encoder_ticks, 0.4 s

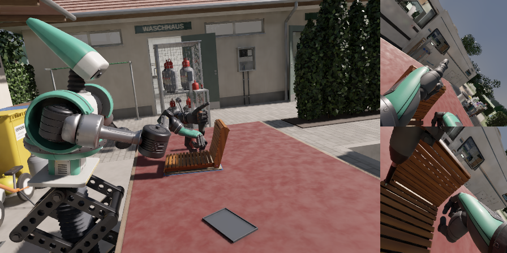R joints 79 -1 -84 86 21 -104 88, 524 97 89, 15 -16 -98, 96 -22 19, 0, tips 18 36 106, 19 58 108, 6 43 74, -10 40 66, -21 39 60. L joints 25 36 -2 95 119 -50 15, 572 191 237, -1 -100 3, -99 1 -10, 0, tips 66 -95 80, 22 -42 75, 5 -38 74, -11 -35 72, -28 -42 75. Torso joints 197. Base. Camera 358 -1040 481, 12 97 -22, 99 -14 -9
2950,2039,1089,3029,2283,862,3049,0,18,36,106,19,58,108,6,43,74,-10,40,66,-21,39,60,2335,2460,2029,3128,3401,1485,2219,0,66,-95,80,22,-42,75,5,-38,74,-11,-35,72,-28,-42,75,197,0,0,2048

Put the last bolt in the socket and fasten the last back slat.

2950,2040,1089,3031,2283,861,3049,0,18,37,106,19,57,108,6,44,73,-10,41,66,-21,39,60,2337,2464,2029,3133,3399,1487,2227,0,65,-95,79,22,-42,71,5,-40,70,-11,-37,68,-29,-42,74,197,0,0,2048
